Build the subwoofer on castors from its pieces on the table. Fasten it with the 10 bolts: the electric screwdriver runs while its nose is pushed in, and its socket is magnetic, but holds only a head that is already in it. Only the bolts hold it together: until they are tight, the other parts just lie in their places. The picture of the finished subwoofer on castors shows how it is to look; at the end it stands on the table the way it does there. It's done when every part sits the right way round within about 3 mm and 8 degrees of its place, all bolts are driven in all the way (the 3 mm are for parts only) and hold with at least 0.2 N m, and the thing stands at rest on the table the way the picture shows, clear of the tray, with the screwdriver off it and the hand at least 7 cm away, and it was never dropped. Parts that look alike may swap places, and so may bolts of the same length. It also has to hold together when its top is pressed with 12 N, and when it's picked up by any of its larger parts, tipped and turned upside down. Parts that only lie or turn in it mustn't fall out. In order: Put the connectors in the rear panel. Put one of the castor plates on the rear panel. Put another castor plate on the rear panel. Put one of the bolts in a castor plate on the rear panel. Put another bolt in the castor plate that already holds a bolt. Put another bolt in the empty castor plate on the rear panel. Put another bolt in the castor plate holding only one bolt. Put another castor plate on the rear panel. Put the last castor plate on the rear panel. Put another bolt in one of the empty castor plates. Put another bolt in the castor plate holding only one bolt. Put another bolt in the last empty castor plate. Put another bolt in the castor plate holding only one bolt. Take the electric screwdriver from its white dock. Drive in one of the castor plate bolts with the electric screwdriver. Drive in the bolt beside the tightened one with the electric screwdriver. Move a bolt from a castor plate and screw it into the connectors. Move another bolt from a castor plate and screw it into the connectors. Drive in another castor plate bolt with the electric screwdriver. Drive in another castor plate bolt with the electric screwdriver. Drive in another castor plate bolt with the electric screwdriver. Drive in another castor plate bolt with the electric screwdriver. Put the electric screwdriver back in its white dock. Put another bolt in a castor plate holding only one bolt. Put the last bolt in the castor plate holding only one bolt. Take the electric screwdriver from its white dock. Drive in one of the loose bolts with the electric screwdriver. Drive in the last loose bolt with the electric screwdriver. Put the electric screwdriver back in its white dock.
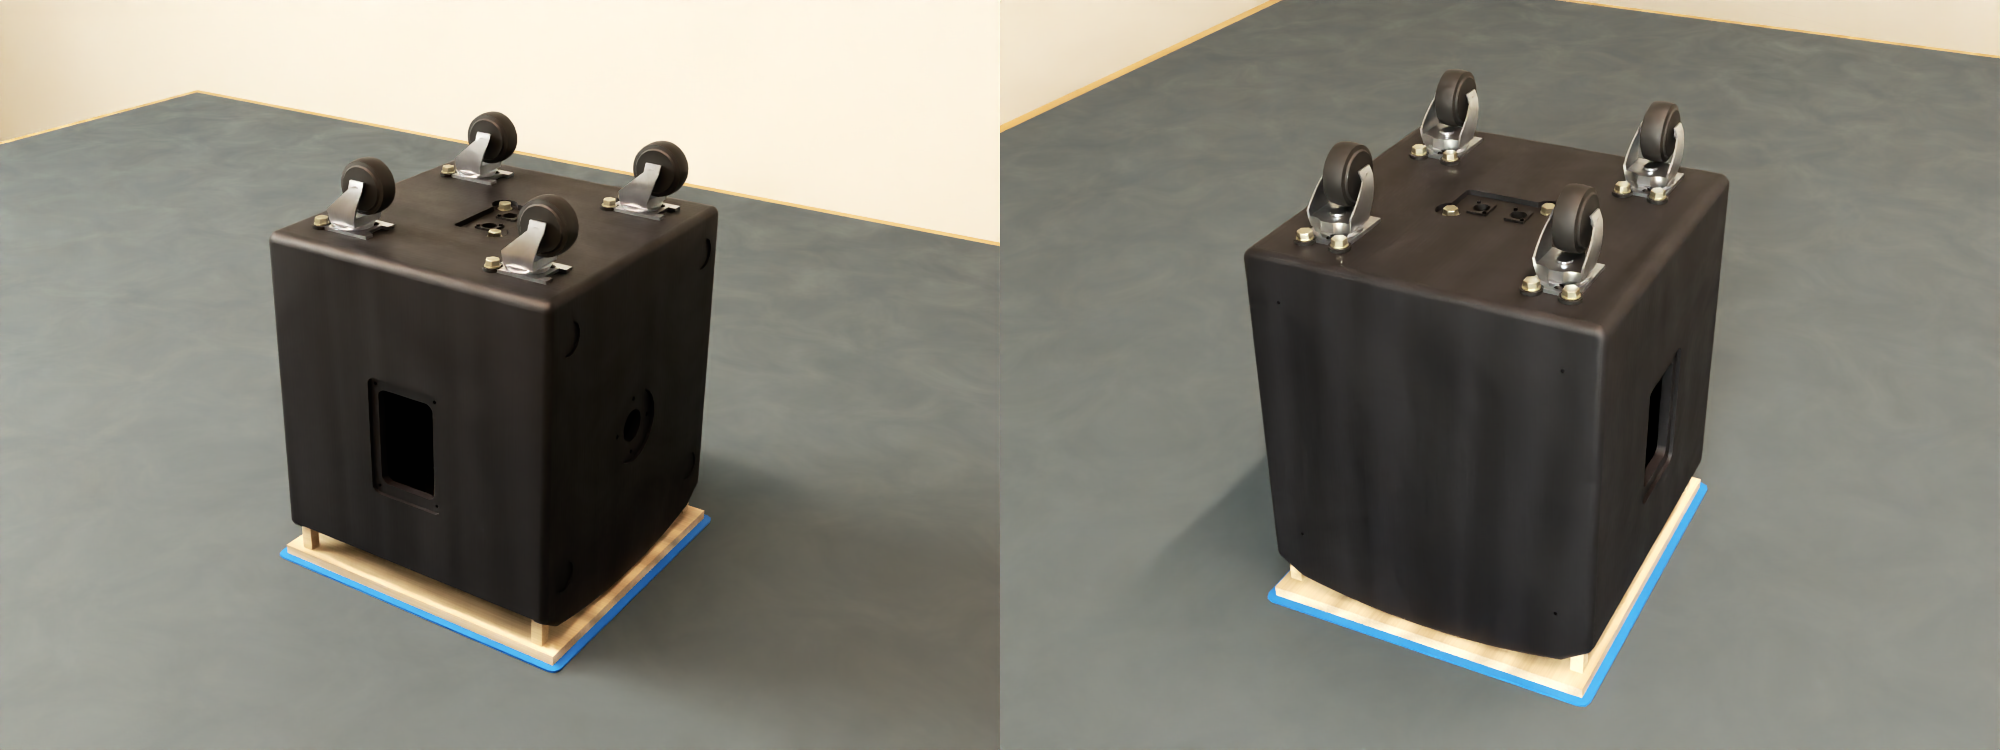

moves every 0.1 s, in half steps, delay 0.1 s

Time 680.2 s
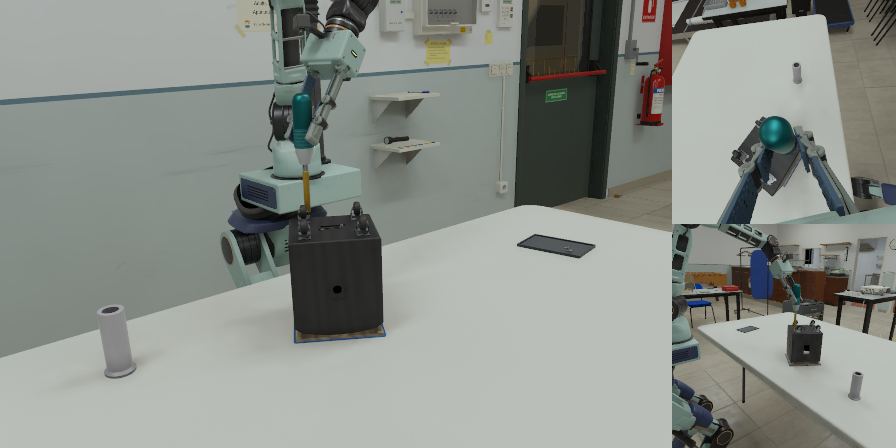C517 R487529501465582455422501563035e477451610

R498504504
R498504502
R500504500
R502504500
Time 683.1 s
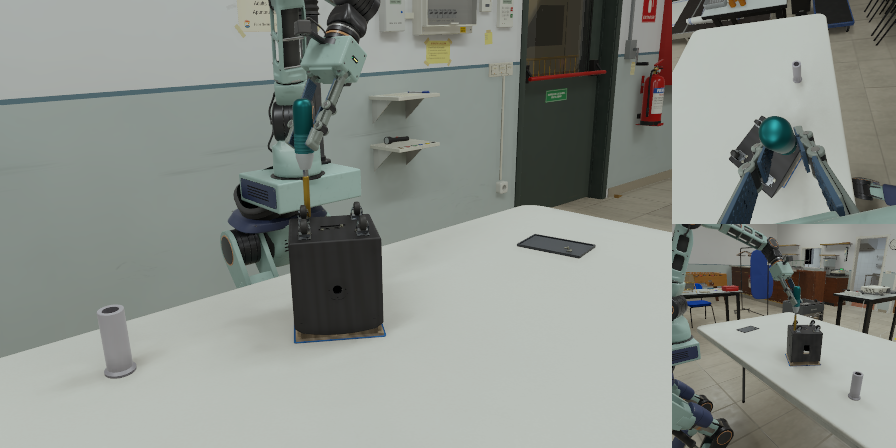C517 R487531501465582455422501563035e477451609

hold
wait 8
R500504500
R500506500
R500508500
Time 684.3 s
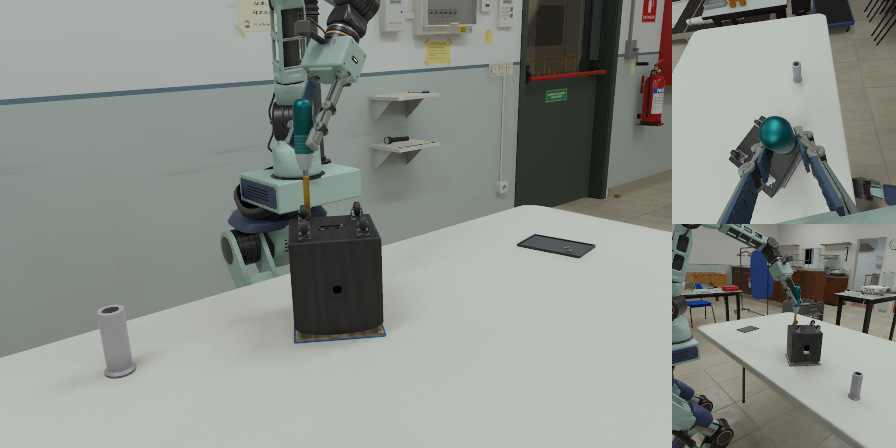C517 R487531501465582455422501563035e477451609

R500510500
R500510500
R500510498
hold
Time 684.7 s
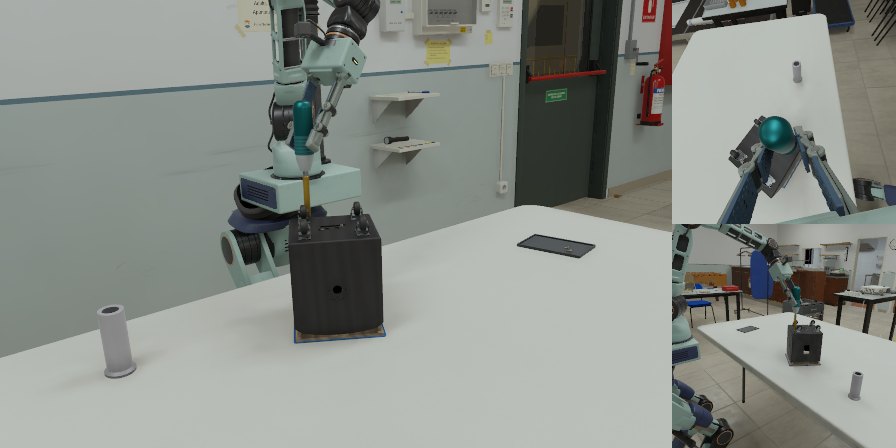C517 R487532501464582454422501563035e477451609

hold
R498510500
hold
hold
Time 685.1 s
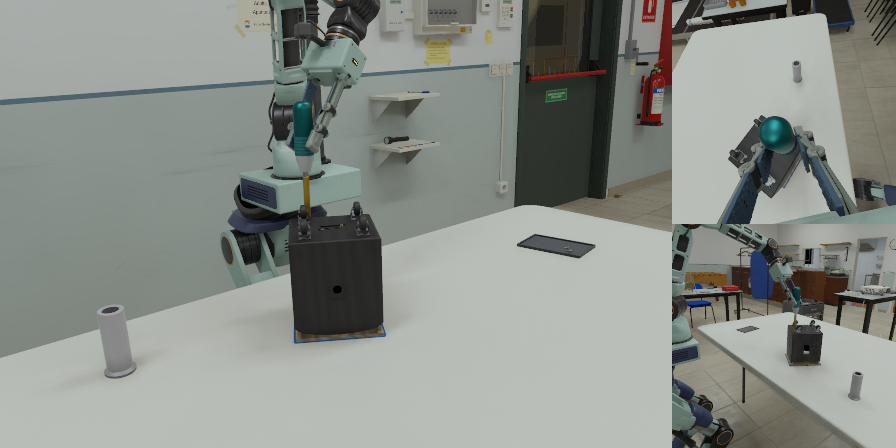C517 R487532501465582454422501563035e477451609

hold
hold
hold
hold
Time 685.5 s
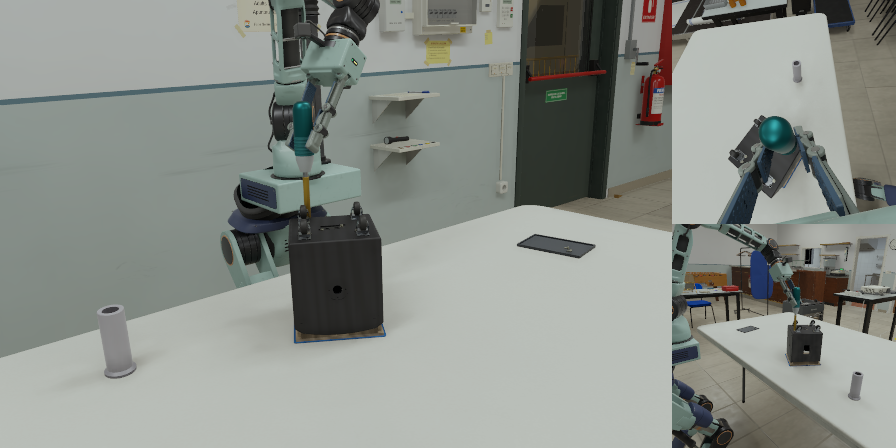C517 R487532501465582454422501563035e477451609

R500510498
hold
hold
hold
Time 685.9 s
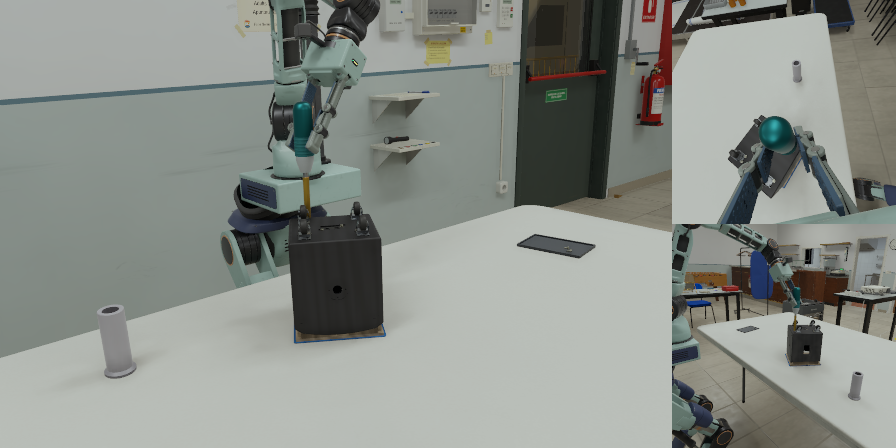C517 R487533501464582455422501563035e477452609

hold
R500510498
hold
R498510498
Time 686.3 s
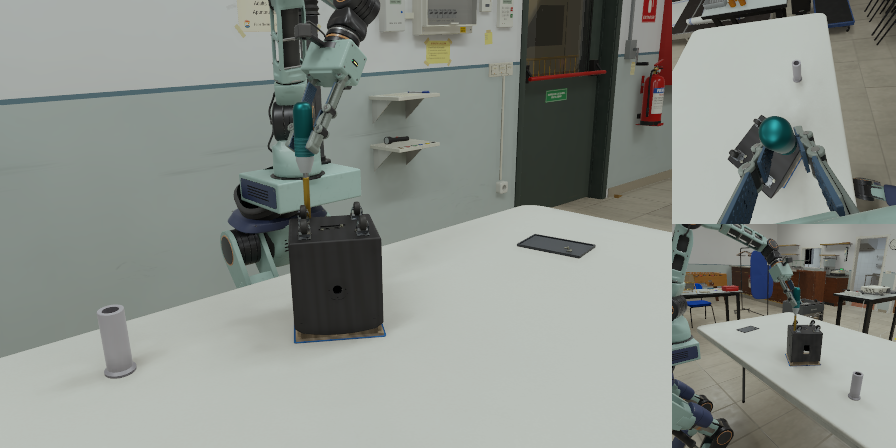C517 R487533501464582455422501563035e477452609

R498510500
hold
hold
hold
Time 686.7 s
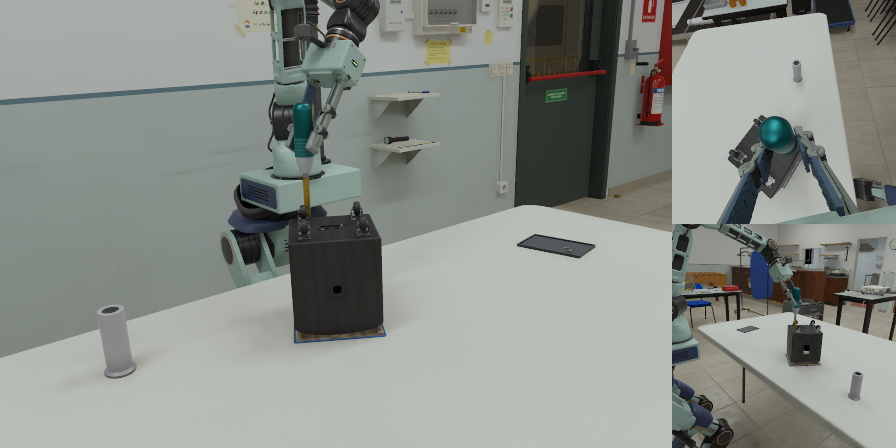C517 R487533501465582454422501563035e477451609

hold
R498510498
hold
hold
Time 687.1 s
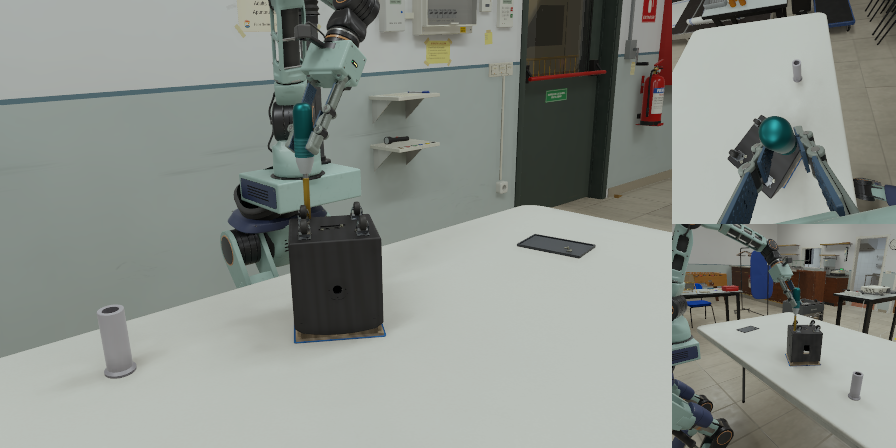C517 R487533501465582455422501563035e477452609

hold
hold
hold
hold
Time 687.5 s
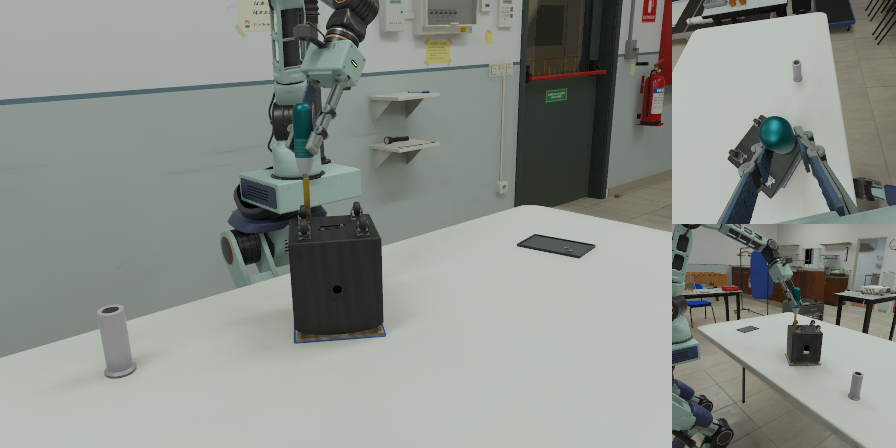C517 R487533501465582455422501563035e477452609

hold
hold
hold
hold
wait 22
